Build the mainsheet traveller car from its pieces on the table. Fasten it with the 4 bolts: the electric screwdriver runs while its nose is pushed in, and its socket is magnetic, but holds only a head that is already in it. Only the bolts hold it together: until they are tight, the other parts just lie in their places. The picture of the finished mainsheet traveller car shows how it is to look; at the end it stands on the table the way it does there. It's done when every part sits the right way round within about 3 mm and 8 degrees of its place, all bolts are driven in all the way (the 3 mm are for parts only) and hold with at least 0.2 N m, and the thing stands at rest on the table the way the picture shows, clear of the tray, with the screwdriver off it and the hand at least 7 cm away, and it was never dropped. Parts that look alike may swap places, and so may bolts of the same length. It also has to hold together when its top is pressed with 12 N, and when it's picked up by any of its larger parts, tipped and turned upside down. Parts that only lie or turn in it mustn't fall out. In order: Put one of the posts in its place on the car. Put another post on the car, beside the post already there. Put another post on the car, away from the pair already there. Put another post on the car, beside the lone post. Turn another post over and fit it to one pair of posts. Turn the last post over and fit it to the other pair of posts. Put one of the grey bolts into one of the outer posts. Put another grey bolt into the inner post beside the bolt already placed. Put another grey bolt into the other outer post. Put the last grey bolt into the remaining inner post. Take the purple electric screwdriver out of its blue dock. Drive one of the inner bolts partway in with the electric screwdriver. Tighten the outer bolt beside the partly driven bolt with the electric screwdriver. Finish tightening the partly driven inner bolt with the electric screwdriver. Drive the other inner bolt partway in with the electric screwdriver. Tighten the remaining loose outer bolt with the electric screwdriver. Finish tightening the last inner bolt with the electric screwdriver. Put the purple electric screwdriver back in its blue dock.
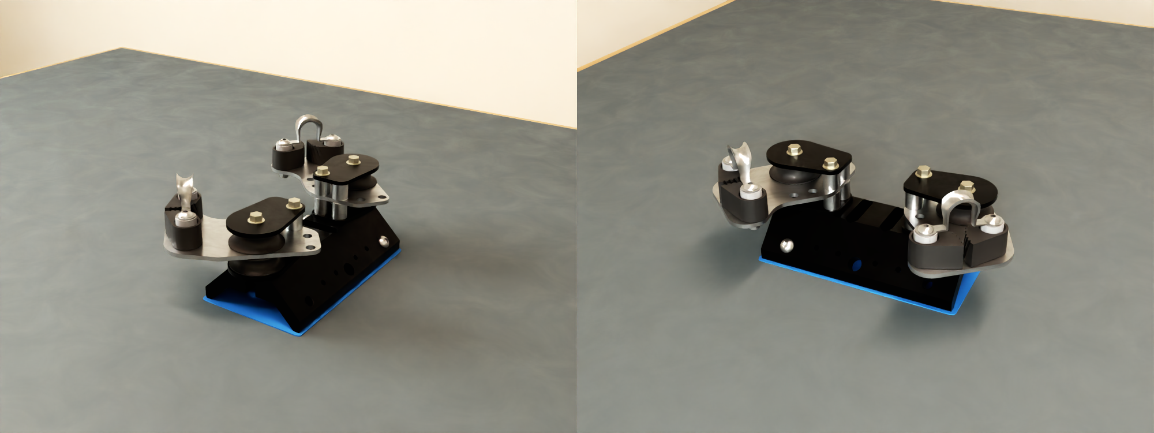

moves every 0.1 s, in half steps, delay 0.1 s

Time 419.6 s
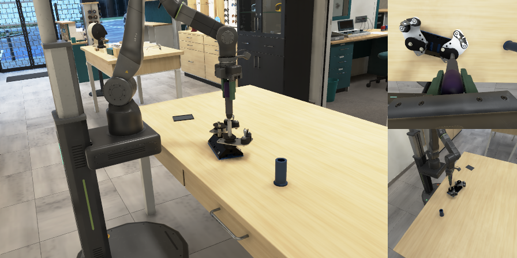C520 R528593575500600500554500416034e456478592

R497508503
R498508501
hold
R497506500
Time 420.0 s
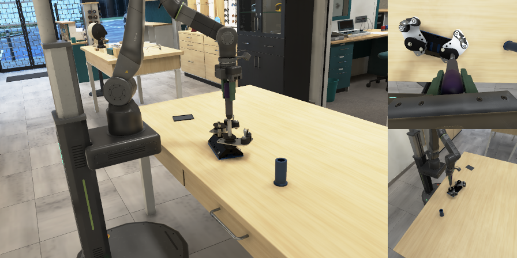C520 R528593575500600500554500416034e457478592

hold
R497506500
R498508501
hold
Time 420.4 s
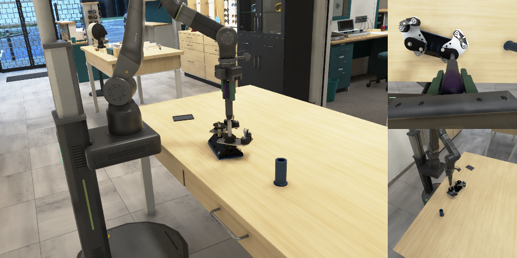C520 R528594575500600500554500416034e457479592

hold
R496506501
hold
R498506501
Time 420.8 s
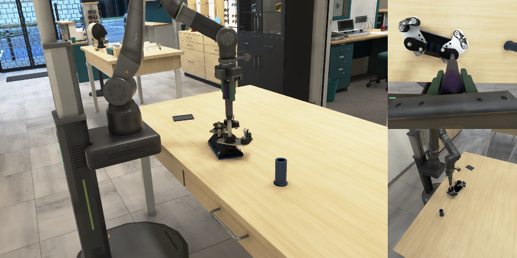C520 R528594575500600500554500416034e457478592

R498506501
R498508501
hold
R497506500
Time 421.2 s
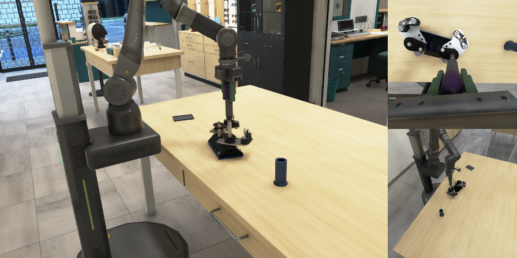C520 R528594575500600500554500416034e457479592

R497506500
hold
R497506500
hold
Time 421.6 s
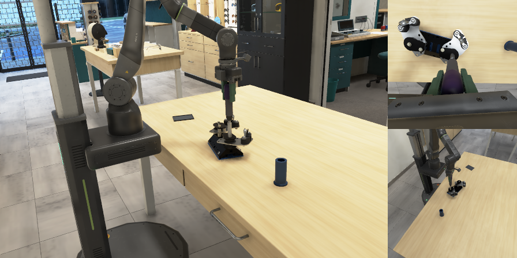C520 R528595575500600500554500416034e457479592

R498508501
hold
hold
R496506501
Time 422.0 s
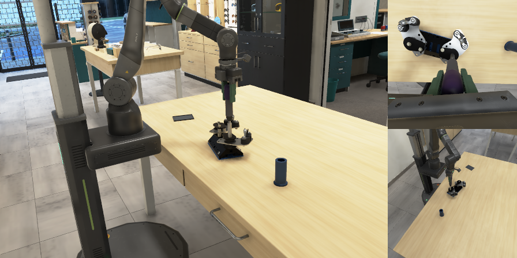C520 R528595575500600500554500416035e458479592

hold
hold
hold
hold
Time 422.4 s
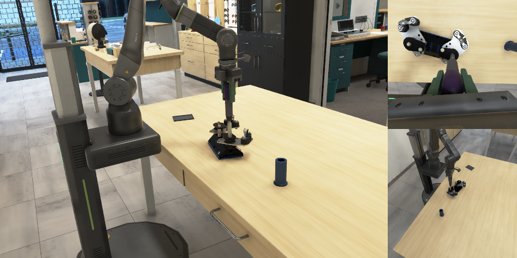C520 R528595575500600500554500416035e457479592

hold
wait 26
R498500501
R498490501
R498478510
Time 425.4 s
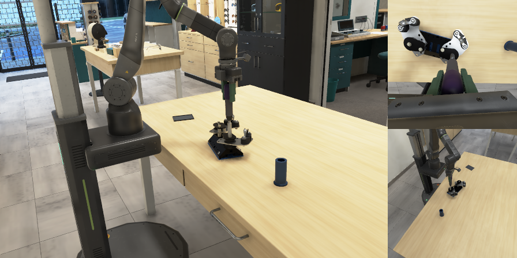C520 R528594575500600500554500416035e457479592

R498466520
R498466540
R498484552
R501502546
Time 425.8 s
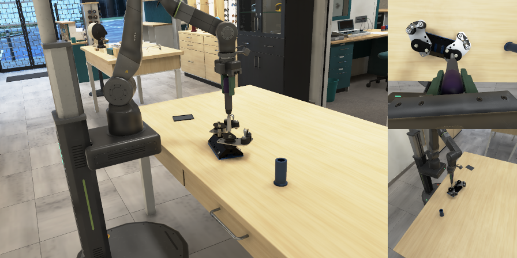C520 R528589582500600500554500416035e453477595

R499512524
R499510508
R497502503
hold
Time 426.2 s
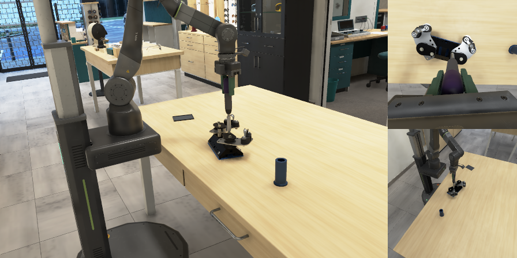C520 R528591586500600500554500416035e454478596

hold
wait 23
R499500498
hold
R498502501
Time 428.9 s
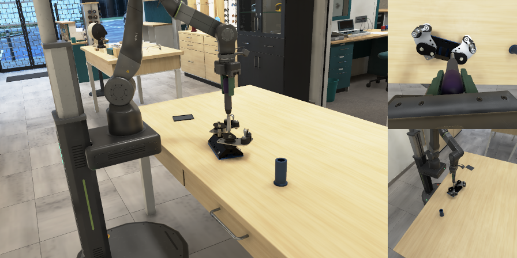C520 R528592586500600500554500416035e455478596

R498502501
R497502500
R497500500
R497500500
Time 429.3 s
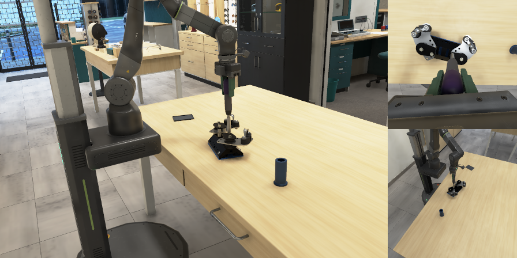C520 R528592586500600500554500416035e455478596

R498500501
hold
R497498500
hold
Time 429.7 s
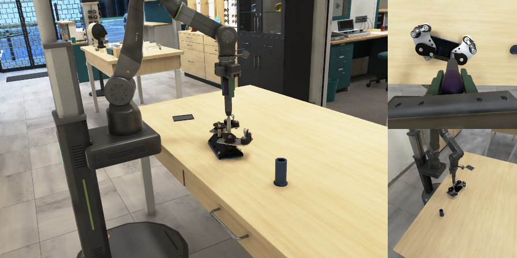C520 R528593586500600500554500416035e456478596

R497496500
hold
hold
hold
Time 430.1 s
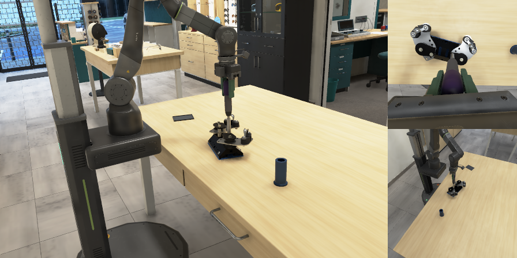C520 R528593586500600500554500416035e456478596

hold
hold
hold
hold
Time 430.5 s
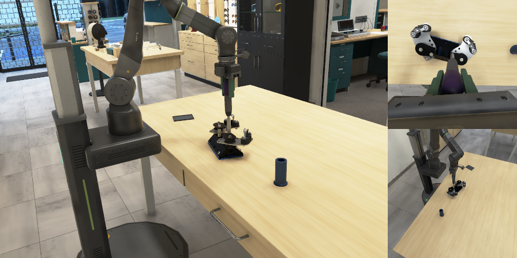C520 R528593586500600500554500416035e456478596

hold
hold
hold
hold
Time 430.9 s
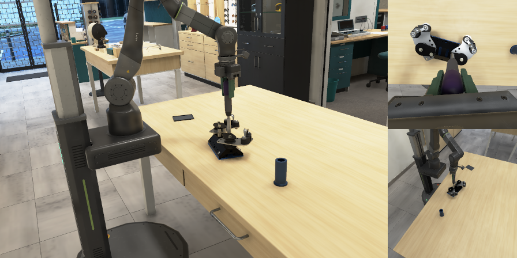C520 R528593586500600500554500416035e456478596

R500500500
R500506500
R497508500
R498508501
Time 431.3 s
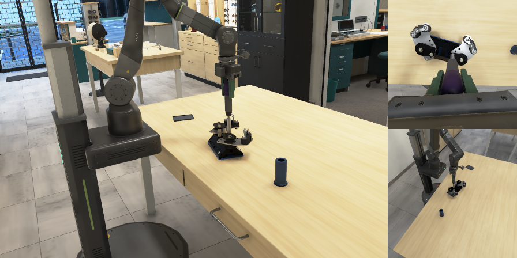C520 R529594586500600500554500416035e456478596

R498506501
R498506501
R497506500
R497506500
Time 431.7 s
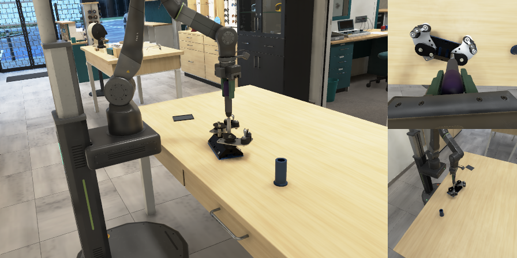C520 R528594586500600500554500416035e456478596

R497506500
hold
R498506501
R498508501
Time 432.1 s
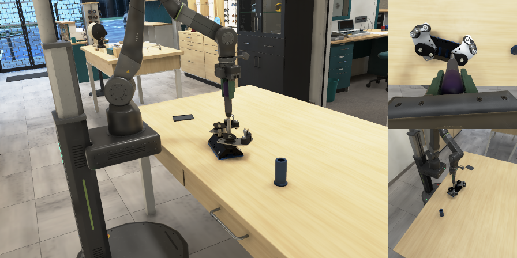C520 R528595586500600500554500416034e457478596

hold
R496506501
hold
hold
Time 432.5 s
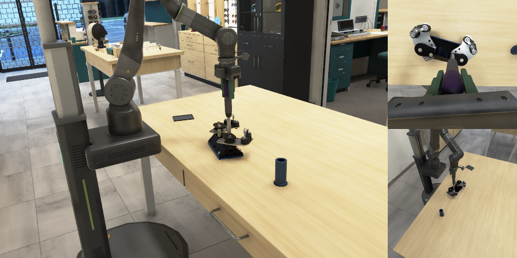C520 R528595586500600500554500416035e456478596

R498508501
hold
hold
R497506500
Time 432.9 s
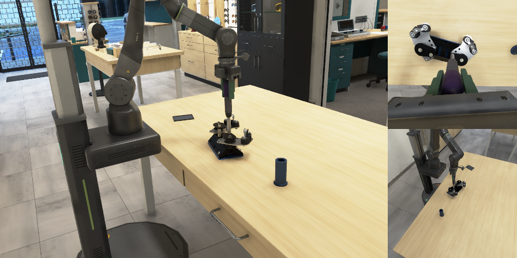C520 R528595586500600500554500416035e457478596

hold
hold
hold
hold
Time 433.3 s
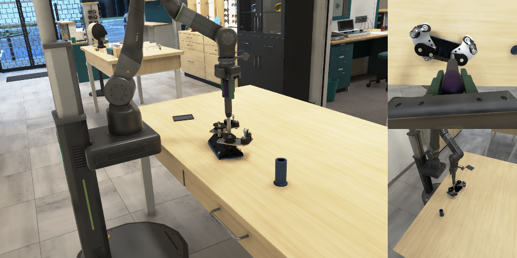C520 R528595586500600500554500416035e457478596

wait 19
R498504501
R497494500
R494482502
R490466510
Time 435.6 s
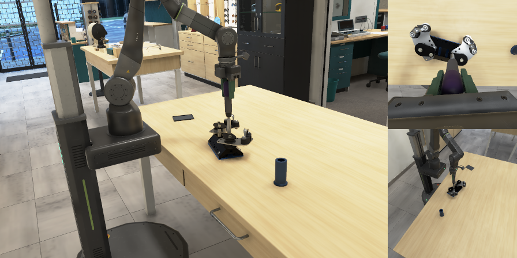C520 R528594586500600500554500416035e456478596

R483454527
R472460551
R464476570
R467492570
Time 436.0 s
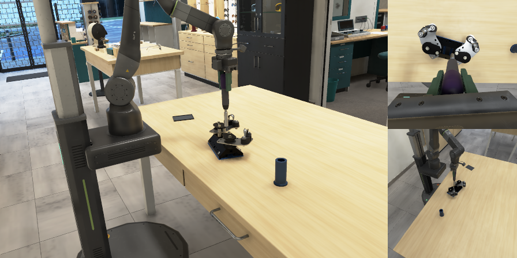C520 R524586594500600500554500416035e446475598

R474506557
R485516532
R493516513
R498508504
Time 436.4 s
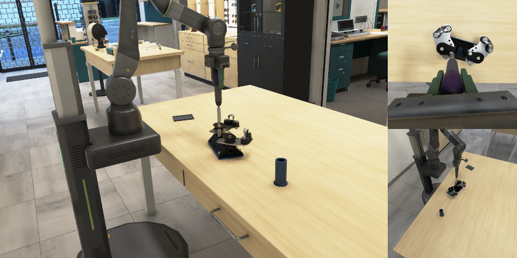C520 R519588604500600500554500416035e444475600

hold
R497498500
hold
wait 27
R500502500
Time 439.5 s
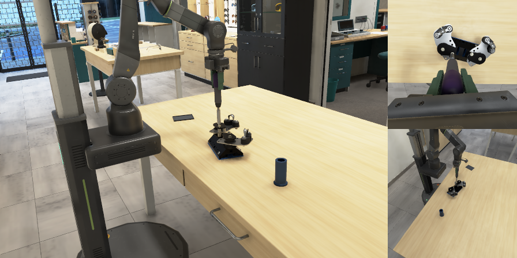C520 R519589604500600500554500416035e445475600

R500506500
R498508501
R498504501
R498502501
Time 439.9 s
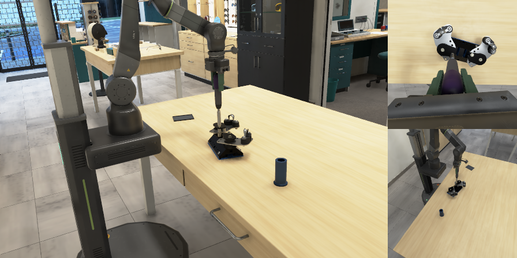C520 R520591604500600500554500416035e446476600

R497502500
R496502498
hold
R497500500
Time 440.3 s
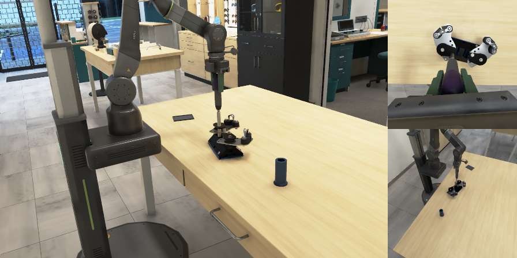C520 R519592604500600500554500416035e447476600

hold
hold
R499500498
hold
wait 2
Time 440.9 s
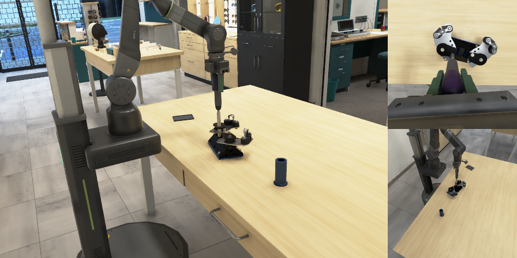C520 R519592604500600500554500416035e447476600

hold
R499500498
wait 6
R499502498
R499506498
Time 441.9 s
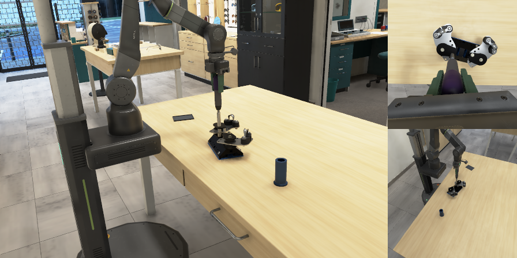C520 R519592604500600500554500416035e447476600

R499510498
R499510498
hold
hold
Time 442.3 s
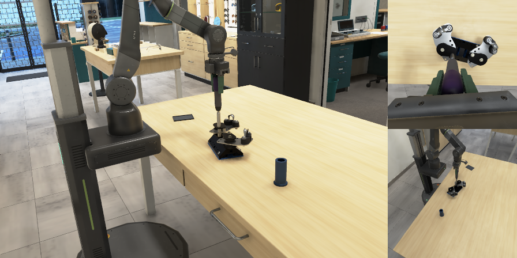C520 R519593604500600500554500416035e448476600

hold
hold
R498506501
hold
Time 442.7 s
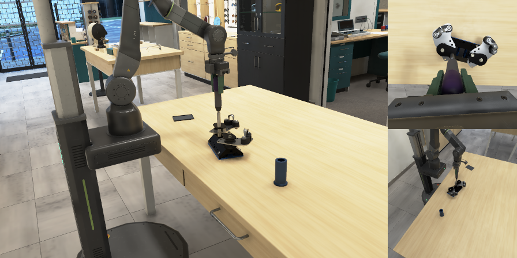C520 R519593604500600500554500416035e448476600

hold
hold
hold
hold
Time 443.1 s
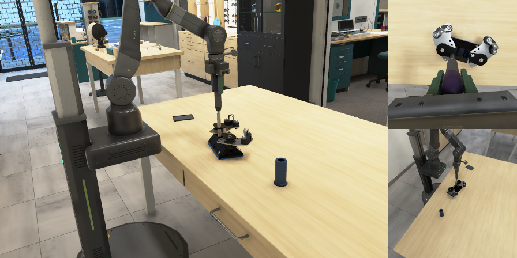C520 R519594604500600500554500416035e448476601

hold
hold
hold
hold
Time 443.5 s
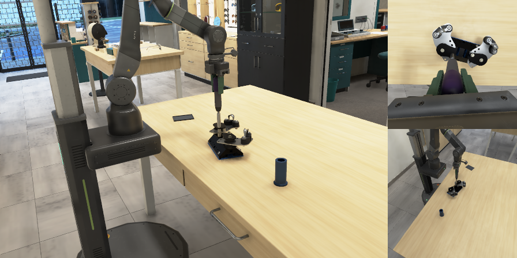C520 R519594604500600500554500416035e448476601

hold
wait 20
R500496500
R500486500
R501474507
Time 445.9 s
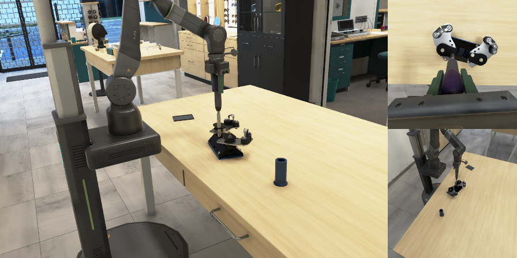C520 R519593604500600500554500416035e448476601

R499458518
R496466537
R496486552
R498502545
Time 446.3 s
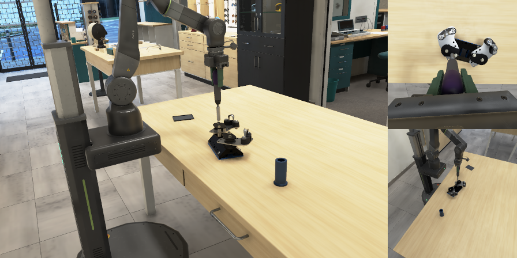C520 R519587611500600500554500416035e444475601

R499510524
R498508507
R498502501
R499498498
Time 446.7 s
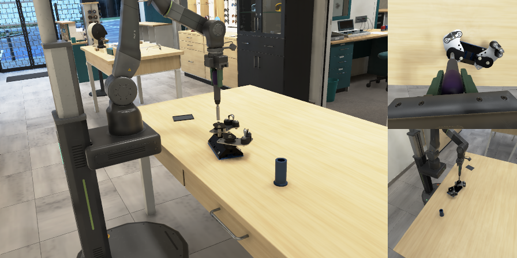C520 R519589615500600500554500416035e445476603

hold
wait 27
R497502500
R496508501
R497508503
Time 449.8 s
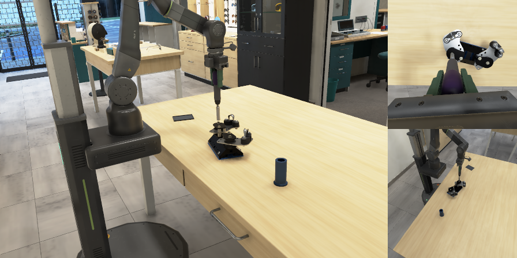C520 R519590615500600500554500416035e446476603

R497504503
R497504500
R499502498
R499504498
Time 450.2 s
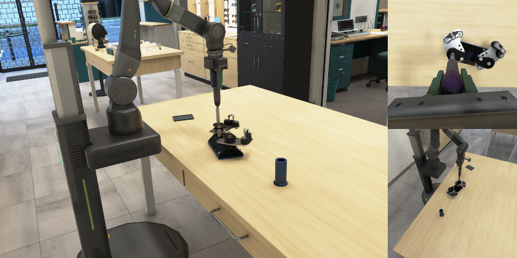C520 R519591615501600500554499416035e446476603

R500506500
hold
hold
R499504498
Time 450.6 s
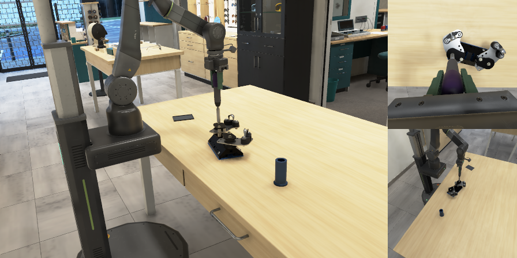C520 R519591615501600500554499416035e447476603

hold
hold
hold
R498504501
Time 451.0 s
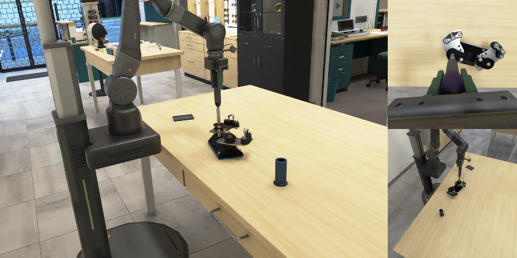C520 R519592615501600500554499416035e447476604

R500500500
hold
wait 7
R498502501
R498508501
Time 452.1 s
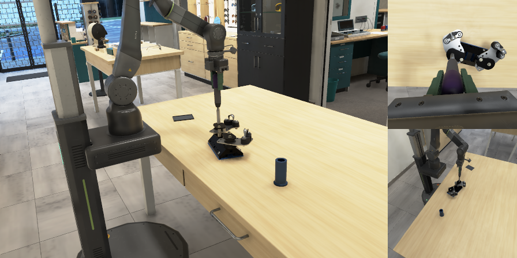C520 R519592615500600500554500416035e448476604

R500510500
R500508500
hold
R497506500
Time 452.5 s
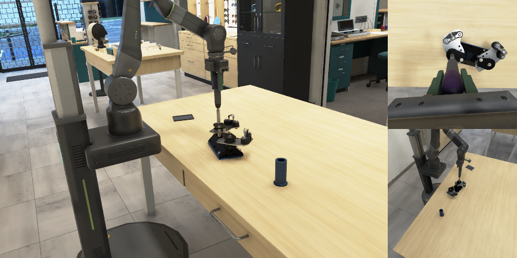C520 R520593615500600500554500416035e449476604

R497508500
hold
hold
R499506498
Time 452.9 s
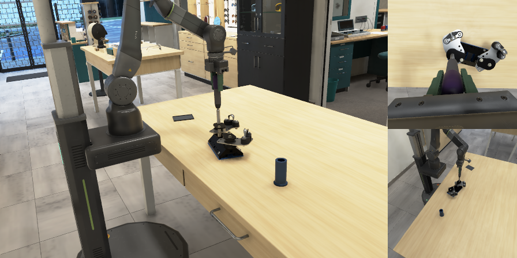C520 R519594615500600500554500416035e448476604

hold
R499508498
hold
hold
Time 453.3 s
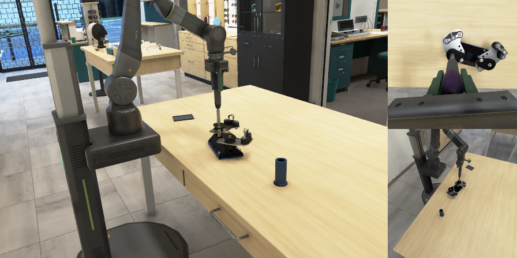C520 R519594615500600500554500416035e449477604

hold
hold
R500508500
hold
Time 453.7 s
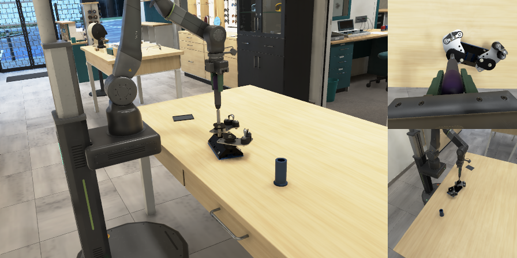C520 R519594615500600500554500416035e449477604

hold
R499506498
hold
R499508498
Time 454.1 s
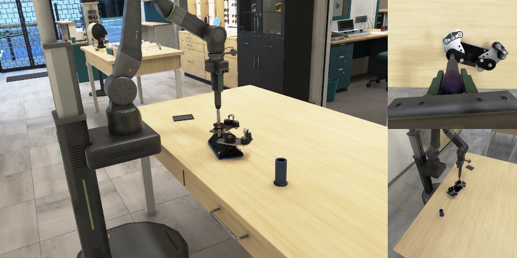C520 R520595615500600500554500416035e449477604

hold
R498506501
hold
R497506500
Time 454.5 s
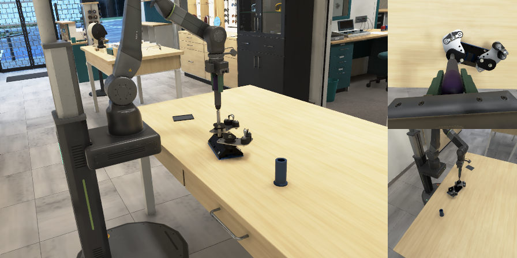C520 R520595615500600500555500416035e449477604

hold
R499506498
hold
hold
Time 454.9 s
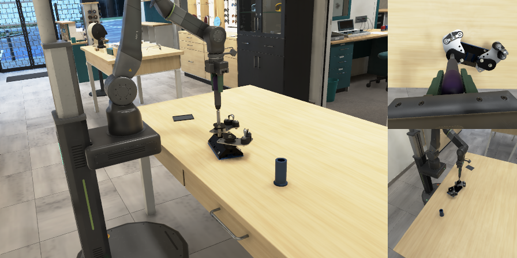C520 R519595615500600500554500416035e449477604

hold
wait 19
R497500500
R497490500
R497478493
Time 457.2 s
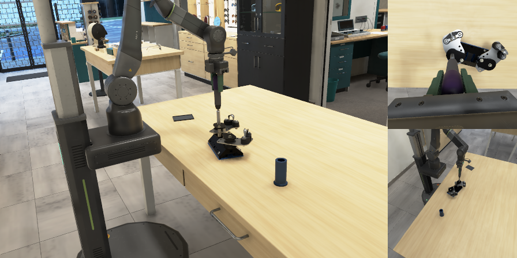C520 R519594615500600500554500416035e448476604

R498466481
R498466463
R498484450
R498500453
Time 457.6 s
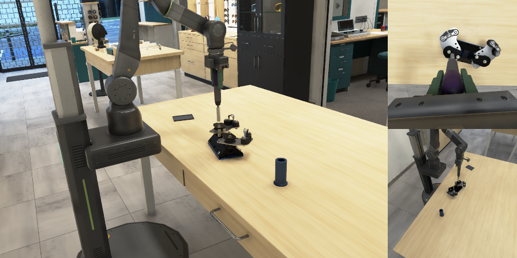C520 R519589609500600500554500416035e445475602

R499510473
R498510491
R499504498
hold
